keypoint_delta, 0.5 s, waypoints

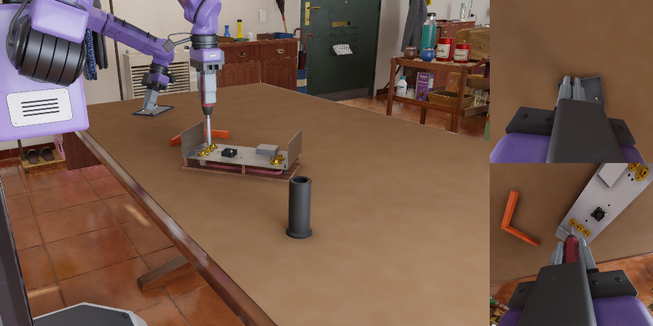R -100 231 1100, 0 100 0, 44 0 -90, 28. L -360 361 1570, -29 90 -33, -75 1 66, 7. Base. Camera 1155, -1 35 94, 100 2 0

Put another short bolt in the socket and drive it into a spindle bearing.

R500506500513500475488500526 L501500500496501504503501498 B500500500
